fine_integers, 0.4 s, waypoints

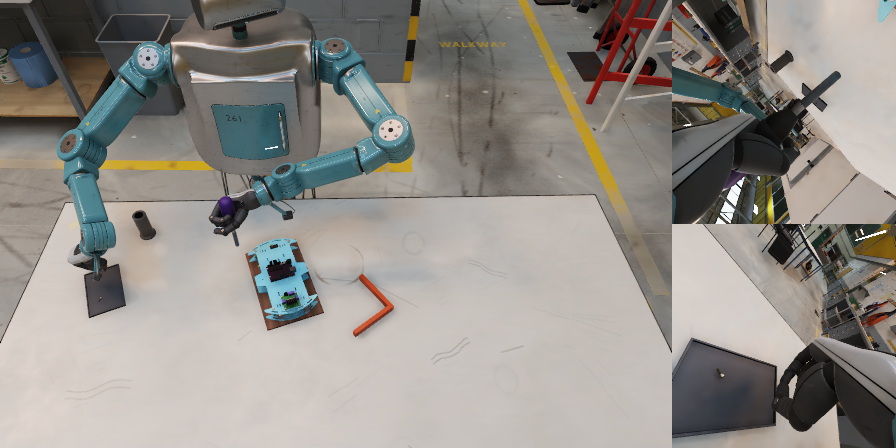R 465 -425 48, -20 7 -98, -17 -98 -4, 0, tips 18 41 105, 19 54 107, 7 45 63. L 492 -60 231, 87 -47 -16, 49 86 14, 0, tips 36 -63 103, 20 -35 72, 6 -34 70. Base. Camera 1229 234 1148, -64 0 -77, 1 100 -1
46521,-42474,4752,-30571,2617,3122,0,1781,4076,10544,1896,5359,10713,675,4471,6277,49153,-5964,23115,5369,16498,-2590,0,3599,-6310,10289,1958,-3525,7154,560,-3427,7037,0,0,0

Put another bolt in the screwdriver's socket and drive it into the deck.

46415,-41333,4985,-29610,-117,4036,0,1816,4535,10305,1978,4979,10494,674,4423,6313,51090,-8594,27246,5601,16476,-2713,0,3438,-6570,10173,2159,-4712,5641,585,-4327,5732,-1,0,0
